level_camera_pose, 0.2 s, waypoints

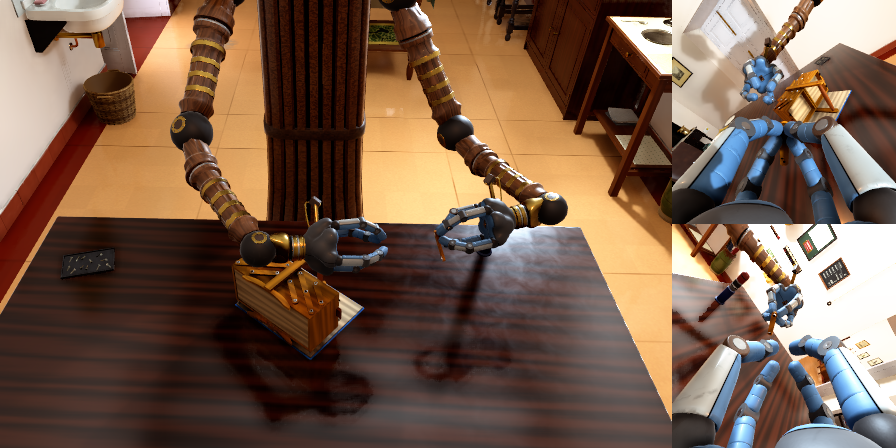R 115 922 973, 97 13 20, 22 -16 -96, 27, tips 0 -24 179, 23 0 179, 0 23 178, -23 0 179. L 284 949 1042, -97 16 -19, -21 -15 97, 9, tips 0 13 177, 15 -1 177, 1 -15 177, -17 2 177. Base. Camera 1982, 1 66 75, 100 -2 0
R529730493597513520522484404027t500500500i500500500m500500500r500500500 L571737510403516481479485597009t500500500i500500500m500500500r500500500 B500500500

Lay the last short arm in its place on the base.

R533730494598509519520489403028 L561732508402503481481499598000t500497498i494501497m499506497r506498497
